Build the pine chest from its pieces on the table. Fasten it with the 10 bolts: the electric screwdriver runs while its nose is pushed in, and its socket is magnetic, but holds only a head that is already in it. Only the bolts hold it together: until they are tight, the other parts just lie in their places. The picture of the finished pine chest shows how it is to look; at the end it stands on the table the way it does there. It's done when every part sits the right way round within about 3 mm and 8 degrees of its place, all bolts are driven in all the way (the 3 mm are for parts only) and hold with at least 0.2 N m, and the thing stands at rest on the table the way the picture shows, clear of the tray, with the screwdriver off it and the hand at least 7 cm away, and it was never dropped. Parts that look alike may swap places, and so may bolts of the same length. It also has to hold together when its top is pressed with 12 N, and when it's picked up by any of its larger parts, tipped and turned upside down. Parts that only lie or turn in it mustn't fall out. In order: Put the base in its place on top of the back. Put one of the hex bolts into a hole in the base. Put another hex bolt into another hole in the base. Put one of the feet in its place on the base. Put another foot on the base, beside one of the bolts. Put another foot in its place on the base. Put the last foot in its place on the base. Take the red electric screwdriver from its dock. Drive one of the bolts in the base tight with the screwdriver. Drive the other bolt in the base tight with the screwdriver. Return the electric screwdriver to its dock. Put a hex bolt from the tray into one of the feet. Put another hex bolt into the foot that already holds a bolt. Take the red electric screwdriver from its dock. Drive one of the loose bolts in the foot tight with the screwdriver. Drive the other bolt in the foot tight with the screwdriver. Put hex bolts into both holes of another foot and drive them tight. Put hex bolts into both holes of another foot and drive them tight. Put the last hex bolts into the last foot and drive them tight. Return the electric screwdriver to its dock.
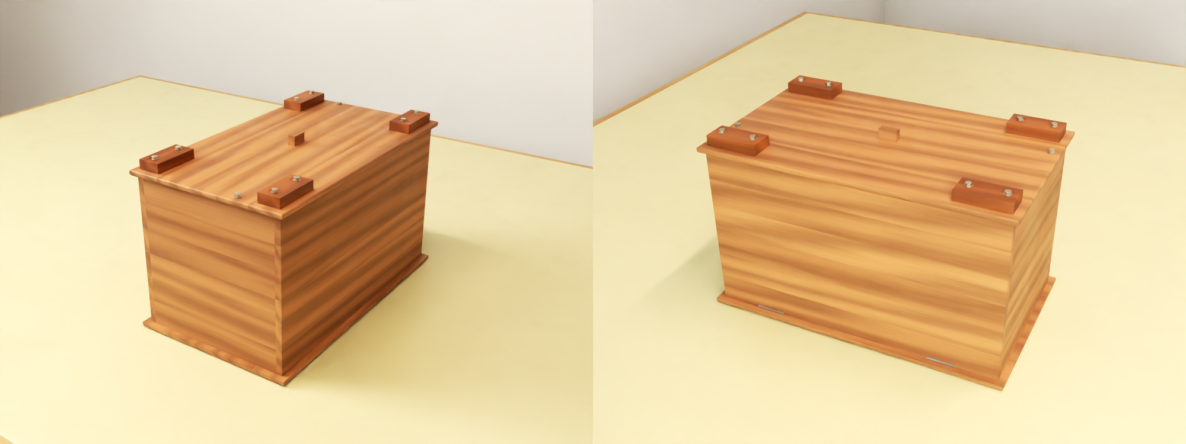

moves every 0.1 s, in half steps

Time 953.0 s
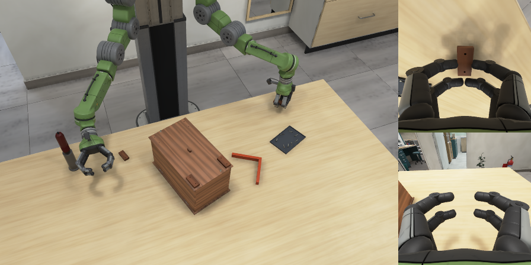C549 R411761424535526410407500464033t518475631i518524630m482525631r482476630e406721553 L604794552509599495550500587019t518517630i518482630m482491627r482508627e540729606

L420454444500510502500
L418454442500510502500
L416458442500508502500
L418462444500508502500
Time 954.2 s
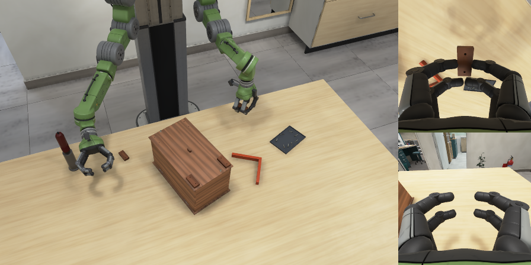C549 R410762424535526410407500464033t518475631i518524630m482525631r482476630e406721553 L553770517508599494564500577019t518518630i518482630m482491627r482508627e523718593

L421466440500508500500
L419466440500506500500
L414464441500506502500
L414462443498508502500
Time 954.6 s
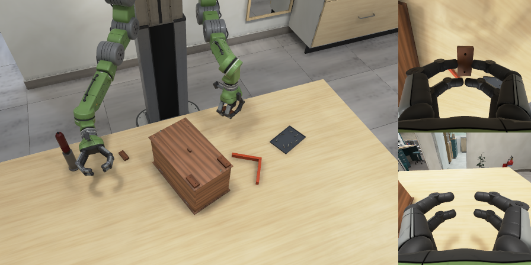C549 R410762424535526410407500464033t518475631i518524630m482525631r482476630e406721553 L535763504508600494568499574019t518518630i518482630m482491627r482508627e517711583

L416464446498508502500
L417466448498508502500
L420466446500510502500e468470446
L420468446500510500500e467478444
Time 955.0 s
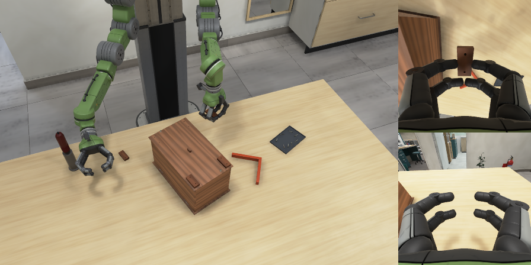C549 R410761424535526410407500464033t518475631i518524630m482525631r482476630e406721553 L517756492507600494572499569019t518518630i518482630m482491627r482508627e511704573

Re499498496 L418470446498510500500
L419476450498510502500
L428480456498512502500e467474452
L445488465498510502500
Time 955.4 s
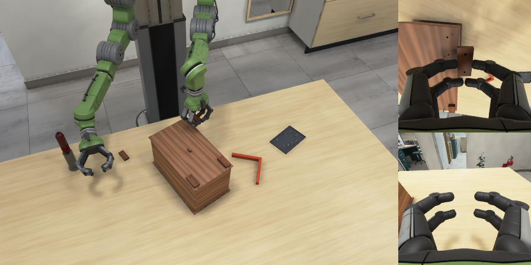C549 R410762424535526410407500464033t518475631i518524630m482525631r482476630e407721553 L502751483507600494576499565019t518518630i518482630m482491627r482508627e503698562

L465494478498506500500
L482496489498504500500
L494500499
hold
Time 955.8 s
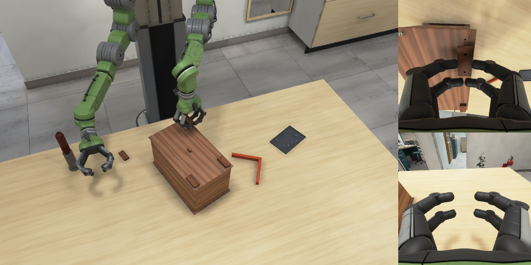C549 R410762424535526410407500464033t518475631i518524630m482525631r482476630e407722553 L495751478507600493579499561019t518518630i518482630m482491627r482508627e500696559

hold
hold
hold
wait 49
Lt500495498
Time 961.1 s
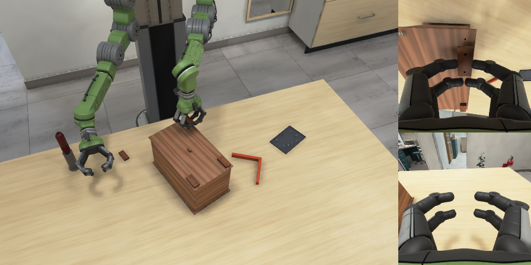C549 R410762424535526410407500464033t518475631i518524630m482525631r482476630e407722553 L495750478506600492579499561019t518518630i518482630m482491627r482508627e500696559

hold
hold
Li500509496
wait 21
Lt500494497
L499502504
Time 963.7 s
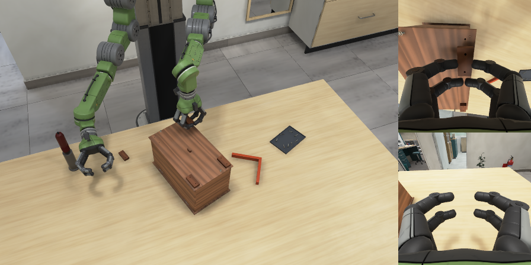C549 R410762424535526410407500464033t518475631i518524630m482525631r482476630e407722553 L495750478506600492579499561019t518518630i518483630m482491627r482508627e500696559

L499506508502500500500
L496514512504500501500
L494518513504500499500
L492522513504498499500
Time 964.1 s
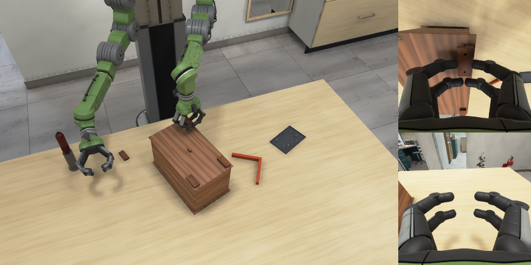C549 R410762424535526410407500464033t518475631i518524630m482525631r482476630e407722553 L494754479507600495579497561019t518518630i518482630m482491627r482508627e500697559

L494520511504498499500
L497512508
L499506506
hold
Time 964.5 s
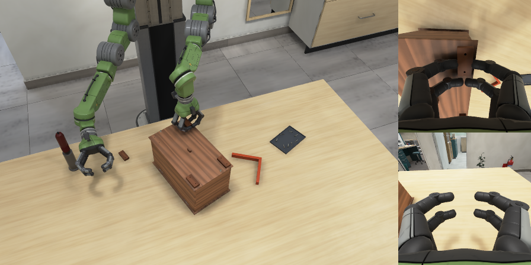C549 R410762424535526410407500464033t518475631i518524630m482525631r482476630e407722553 L493757480507600497579496562019t518518630i518483630m482491627r482508627e499697559

hold
hold
hold
Le501478496
hold
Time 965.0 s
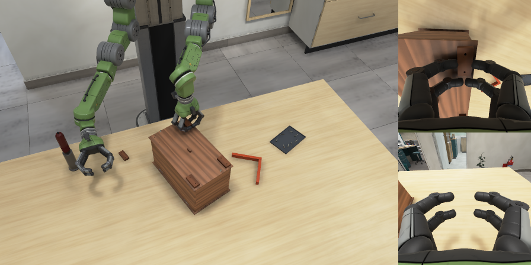C549 R410762424535526410407500464033t518475631i518524630m482525631r482476630e406722553 L493757480507600497579496562019t518518630i518483630m482491627r482508627e499696559

L502496502
hold
hold
hold
hold
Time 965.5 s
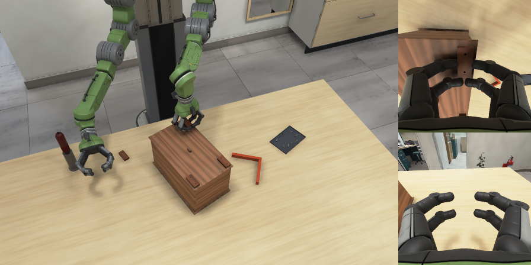C549 R410762424535526410407500464033t518475631i518524630m482525631r482476630e406721553 L493757480507600497579496562019t518518630i518483630m482491627r482508627e499695559

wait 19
L501500504
hold
L501502504
L501502504
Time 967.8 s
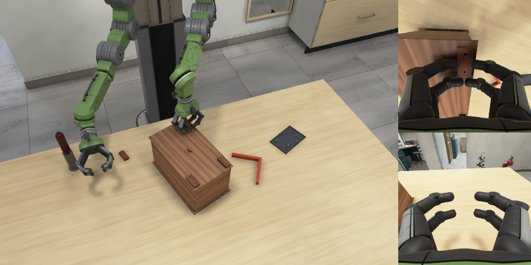C549 R410762424535526410407500464033t518475631i518524630m482525631r482476630e406721553 L493757480507600497579496562019t518518630i518483630m482491627r482508627e499695559

L501502504
L501500504
L501500504
hold
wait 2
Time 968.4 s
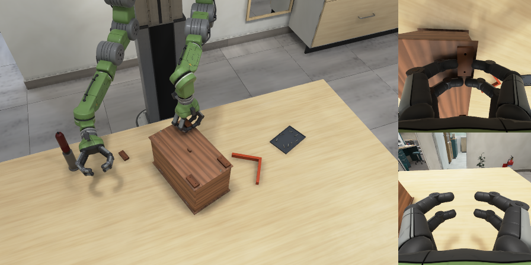C549 R410762424535526410407500464033t518475631i518524630m482525631r482476630e406721553 L493758480507600497579496562019t518518630i518483630m482491627r482508627e499696559

Le499484496
hold
hold
hold
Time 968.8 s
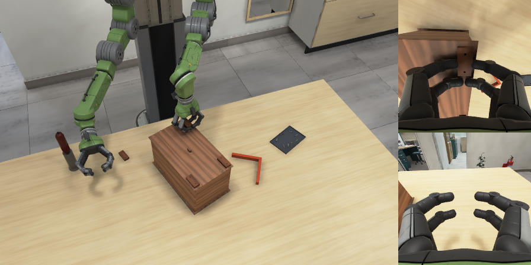C549 R410762424535526410407501464033t518475631i518524630m482525631r482476630e406720552 L493758480507600497579496562019t518518630i518483630m482491627r482508627e499694559

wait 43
Lt500497499i500505498
Lt500499500i500501500
Lt500501500i500499500m500499500r500501500
Lt500502500i500499500m500498500r500502500
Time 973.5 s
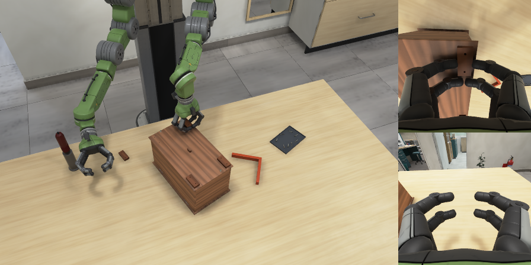C549 R410762424535526410407500464033t518475631i518524630m482525631r482476630e406720552 L493758480507600497579496562021t518518631i518482630m482491627r482508627e499694559

Lt500502499i500498499m500497500r500503500
Lt500503499i500497499m500497500r500503500
Lt500507500i500492500m500489502r500512502
Lt500504501i500494501m500489503r500512503
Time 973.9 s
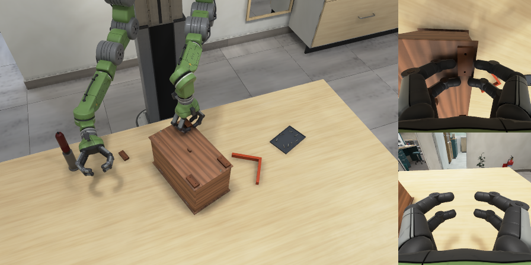C549 R410762424535526410407500464033t518475631i518524630m482525631r482476630e406720552 L493758480507600497579496562029t518523630i518478630m482486628r482514627e499694559

Li500497501m500490503r500510503
hold
Lr500503501
hold
Lm500499500
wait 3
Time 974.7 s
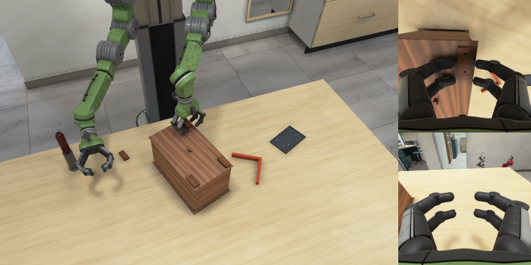C549 R410762424535526410407500464033t518475631i518524630m482525631r482476630e406720552 L493757480507600497579496562034t518525631i518475631m482476630r482524630e499694559

hold
hold
Li500499501
hold
hold
hold
hold
hold
hold
hold
hold
hold
hold
Li500499501
hold
Li500499502
hold
hold
hold
hold
Li500499501
hold
hold
hold
hold
hold
hold
Li500498500
hold
hold
hold
hold
hold
Li500499501
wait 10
Li500499501
Li500499502
hold
hold
hold
hold
hold
Li500498501
hold
hold
hold
hold
hold
hold
hold
Li500498500
hold
hold
hold
